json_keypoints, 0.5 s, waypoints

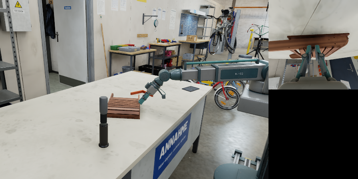R 696 393 64, 50 33 -80, -53 85 1, 11. Base. Camera 84 1434 540, 51 -80 -31, -83 -55 4
{"arm": {"points": [636.3, 353.1, 160.4, 704.6, 379.4, 64.0, 687.9, 405.8, 64.4]}, "base": [0.0, 0.0, 0.000]}

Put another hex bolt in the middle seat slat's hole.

{"arm": {"points": [634.7, 339.8, 178.0, 701.1, 363.8, 79.7, 685.8, 391.1, 81.0]}}
